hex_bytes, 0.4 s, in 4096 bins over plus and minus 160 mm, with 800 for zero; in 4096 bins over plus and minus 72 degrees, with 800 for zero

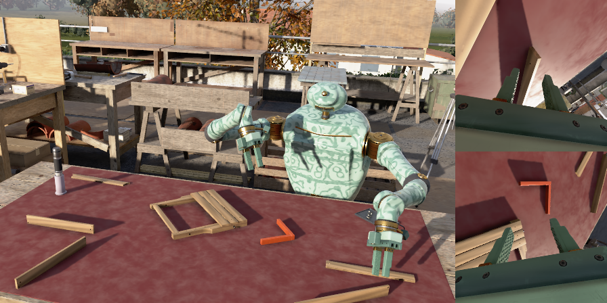R 126 602 1558, 25 87 -43, 45 -50 -74, 62. L 488 761 1105, -18 82 -55, 26 -50 -83, 40. Base. Camera 826, 1 33 94, 100 -3 0

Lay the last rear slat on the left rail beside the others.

8008008008008008007067FE80483F800800800A32800800800
